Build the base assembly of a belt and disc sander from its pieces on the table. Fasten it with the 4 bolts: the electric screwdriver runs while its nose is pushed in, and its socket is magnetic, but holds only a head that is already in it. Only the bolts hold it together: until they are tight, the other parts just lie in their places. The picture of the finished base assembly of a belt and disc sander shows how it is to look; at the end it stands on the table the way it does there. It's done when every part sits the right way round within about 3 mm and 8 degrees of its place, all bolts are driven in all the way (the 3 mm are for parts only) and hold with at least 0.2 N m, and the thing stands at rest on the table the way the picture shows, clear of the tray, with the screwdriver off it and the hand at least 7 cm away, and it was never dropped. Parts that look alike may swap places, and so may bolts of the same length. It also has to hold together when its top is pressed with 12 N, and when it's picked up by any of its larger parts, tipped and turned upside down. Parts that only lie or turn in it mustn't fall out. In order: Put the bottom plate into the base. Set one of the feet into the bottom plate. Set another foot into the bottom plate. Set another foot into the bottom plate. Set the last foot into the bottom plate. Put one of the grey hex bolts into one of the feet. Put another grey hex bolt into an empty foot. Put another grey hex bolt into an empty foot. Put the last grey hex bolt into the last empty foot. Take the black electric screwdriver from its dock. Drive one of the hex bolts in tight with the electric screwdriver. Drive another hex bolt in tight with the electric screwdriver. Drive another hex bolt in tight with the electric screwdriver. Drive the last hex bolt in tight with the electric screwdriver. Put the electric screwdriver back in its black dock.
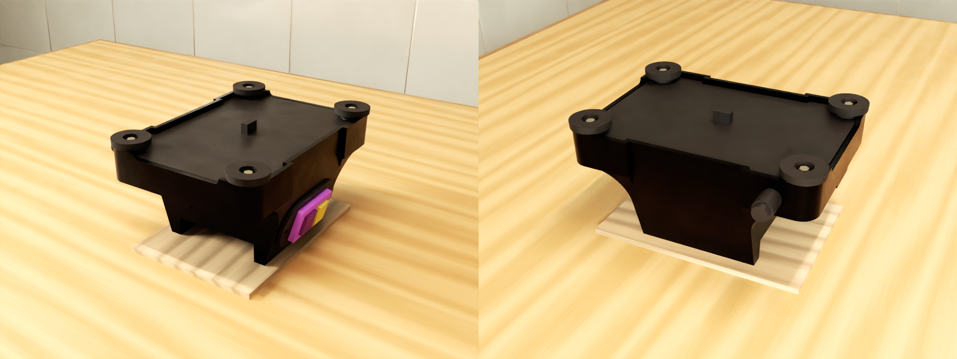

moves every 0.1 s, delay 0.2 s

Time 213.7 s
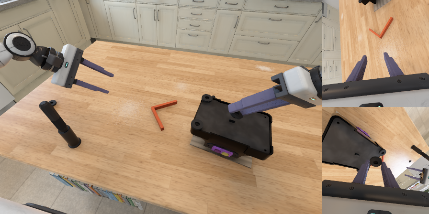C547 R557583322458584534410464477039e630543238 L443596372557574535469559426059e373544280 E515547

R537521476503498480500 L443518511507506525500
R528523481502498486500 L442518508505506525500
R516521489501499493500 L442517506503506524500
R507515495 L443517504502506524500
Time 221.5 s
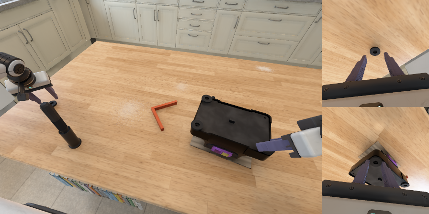C547 R577604310489591540404501473039e633545225 L367626379479591536414500449058e375547282 E515547

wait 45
L500501501
L497506505
L495512508
L495516508
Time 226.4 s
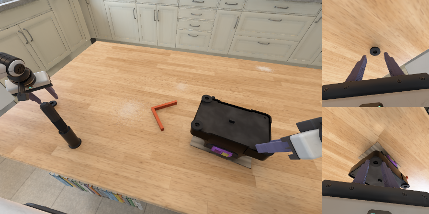C547 R577605310489591540404501473039e633545225 L366627380479591536414500449058e376548283 E515547

L497516505
L498512502
L499508501
L500504500
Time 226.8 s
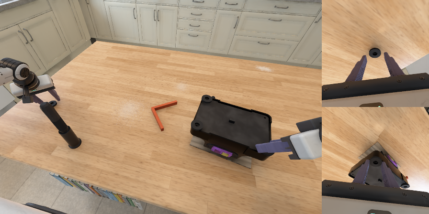C547 R577605310489591540404501473039e633545225 L365633382479591536414500449058e379551286 E515547

hold
hold
L500500500500500500460
L500500500500500500460
L500500500500500500460
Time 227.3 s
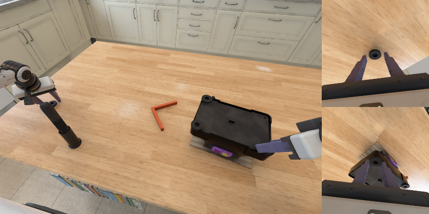C547 R577605310489591540404501473039e633545225 L365634382479591536414500449058e379552286 E515547

hold
hold
L499500500500500500460
hold
hold
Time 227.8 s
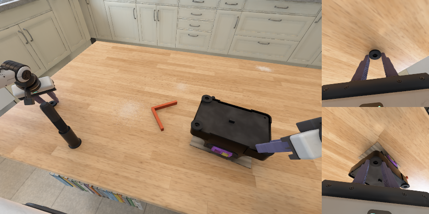C547 R577605310489591540404501473039e633545225 L365634382479591536414500449039e379552286 E515547

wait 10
R500500500500500500515
hold
hold
hold
hold
hold
